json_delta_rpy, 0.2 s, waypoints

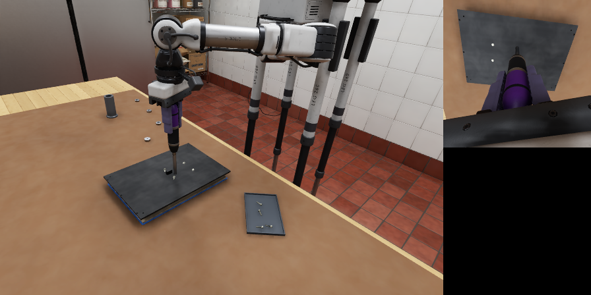R 769 112 209, -1 1 -100, 93 36 0, 29. Base. Camera 1101 641 529, -59 -61 -52, -74 67 6

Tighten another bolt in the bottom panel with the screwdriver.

{"arm": {"position": {"x": 0.1, "y": 0.0, "z": 0.9}, "grip": 0.00}}
